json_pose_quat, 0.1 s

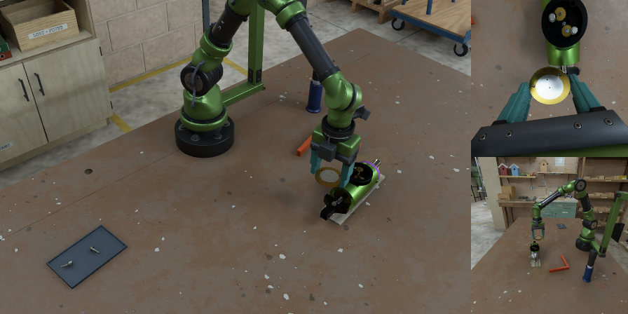R 405 57 117, -2 4 -100, 98 21 -1, 65. Camera 884 -635 871, -58 49 -65, 65 76 0
{"arm": {"position": [0.405, 0.057, 0.117], "rotation": [0.020, -0.627, -0.779, -0.009], "gripper": 0.065}}

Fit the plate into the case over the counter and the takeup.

{"arm": {"position": [0.416, 0.109, 0.124], "rotation": [0.030, -0.580, -0.814, -0.016], "gripper": 0.059}}
